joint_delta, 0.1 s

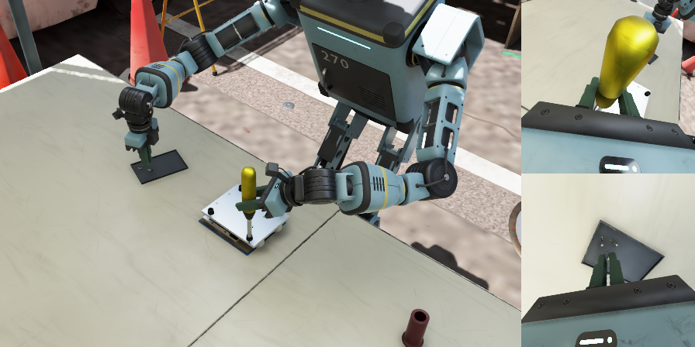R joints 79 34 -45 65 -126 96 86, 603 -350 42, -1 0 -100, -93 -37 1, 7. L joints 74 26 -39 82 -96 61 -42, 632 75 176, 30 -81 -51, -94 -35 0, 35. Torso joints 418. Base. Camera 1340 746 1136, -56 -49 -67, -66 75 0

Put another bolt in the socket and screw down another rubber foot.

R496493497484495486498511 L499498498495498500497491
